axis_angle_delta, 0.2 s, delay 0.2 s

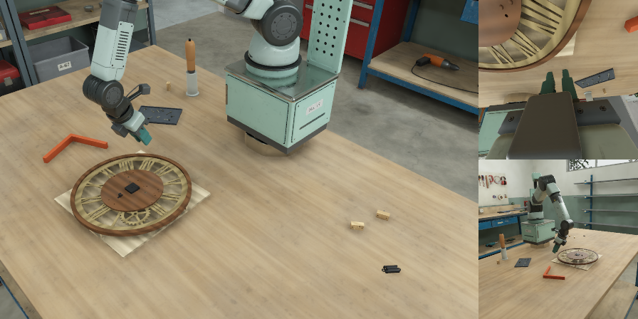R 354 -196 78, -45 -8 -89, 18 -98 0, 18. Camera 889 697 791, -57 -54 -62, -70 71 2

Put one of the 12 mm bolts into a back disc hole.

position: -7.1 -6.6 -0.7; rotation: -0.20 0.96 0.22 16.7
